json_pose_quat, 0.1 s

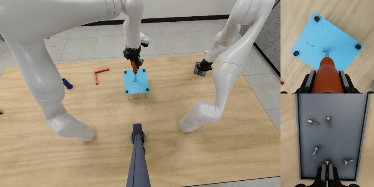R 493 -575 28, 0 0 -100, -41 -91 -1, 2. L 381 -13 289, 0 -2 -100, -81 -58 1, 37. Camera -96 -5 807, 47 -4 -88, -8 -100 0
{"right": {"position": [0.493, -0.575, 0.028], "rotation": [0.002, -0.978, 0.209, -0.002], "gripper": 0.002}, "left": {"position": [0.381, -0.013, 0.289], "rotation": [0.007, 0.890, -0.456, 0.006], "gripper": 0.037}}

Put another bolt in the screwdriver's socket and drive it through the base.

{"right": {"position": [0.492, -0.575, 0.027], "gripper": 0.000}, "left": {"position": [0.380, -0.013, 0.289], "rotation": [0.006, 0.890, -0.456, 0.006], "gripper": 0.000}}
